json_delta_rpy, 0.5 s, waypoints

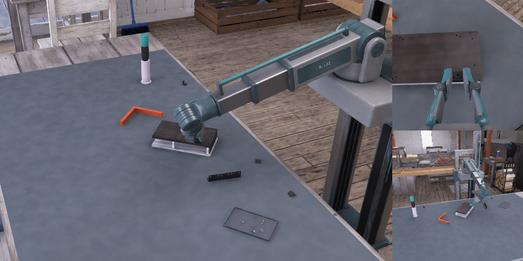R 611 -135 71, -42 -51 -75, -76 65 -1, 20. Base. Camera 1319 1272 1097, -38 -76 -54, -90 44 2

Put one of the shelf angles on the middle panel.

{"arm": {"position": {"x": 2.3, "y": 1.0, "z": -3.1}, "grip": 0.11}}
